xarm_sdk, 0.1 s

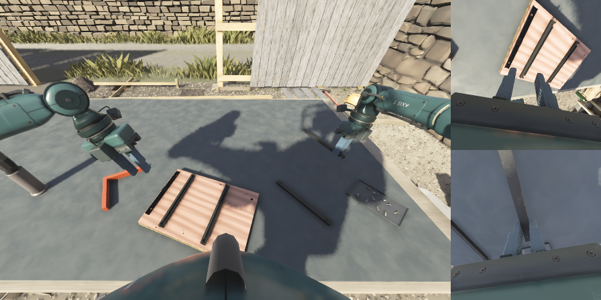R 568 -418 73, -10 15 -98, 42 -89 -18, 13. L 406 230 159, -5 -35 -94, -7 -93 35, 34. Base. Head 0 43. Camera 112 0 502, 73 0 -68, 0 -100 0
right.set_servo_cartesian([568.0, -417.9, 73.2, -169.9, 1.7, 25.4])
right.set_gripper_position(103)
left.set_servo_cartesian([406.3, 230.3, 158.8, 159.3, 1.1, -4.6])
left.set_gripper_position(260)
base.move(0.0, 0.0, 0.0)
head.move(0.1, 42.9)

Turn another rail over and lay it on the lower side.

right.set_servo_cartesian([547.3, -371.3, 92.5, -157.9, 5.3, 18.3])
right.set_gripper_position(2)
left.set_servo_cartesian([417.0, 192.7, 163.2, 148.8, 5.2, 2.2])
base.move(-0.2, -0.1, 0.0)
head.move(0.0, 42.9)
